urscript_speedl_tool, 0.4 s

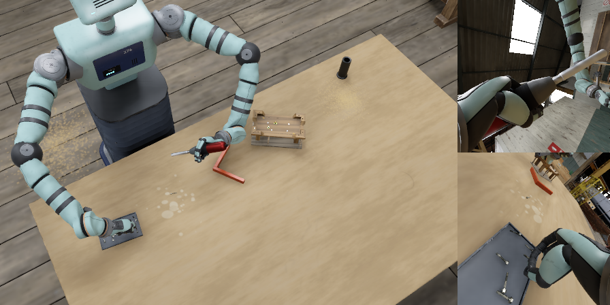R -360 1469 560, 0 100 0, 95 0 32, 0, tips 15 34 90, 16 45 91, 6 38 53. L -107 1320 771, -43 18 -89, 45 89 -3, 0, tips 12 -34 102, 17 -39 103, 5 -35 101. Base. Camera 1492, 0 86 52, 100 0 0

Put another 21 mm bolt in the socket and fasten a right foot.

speedl(in_tool([0.035, 0.026, -0.011, -0.02, -0.02, -0.14]), a=5) # right
rq_move(255) # right
set_thumb([0.000, 0.000, 0.000]) # right
set_index([0.000, 0.000, 0.000]) # right
set_middle([0.000, 0.000, 0.000]) # right
speedl(in_tool([0.000, 0.000, 0.000, 0.00, 0.00, 0.00]), a=5) # left
rq_move(255) # left
set_thumb([0.000, 0.000, 0.000]) # left
set_index([0.000, 0.000, 0.000]) # left
set_middle([0.000, 0.000, 0.000]) # left
set_base([0.000, 0.000, 0.000])
